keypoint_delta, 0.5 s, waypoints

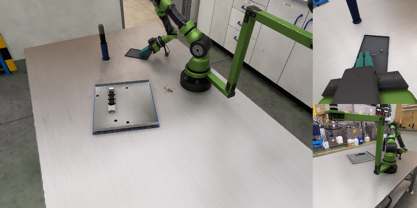R -89 729 1270, -84 54 -3, -3 0 100, 6. Camera 752, 0 67 74, 100 0 0

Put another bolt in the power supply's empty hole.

R473471480518518475510518485
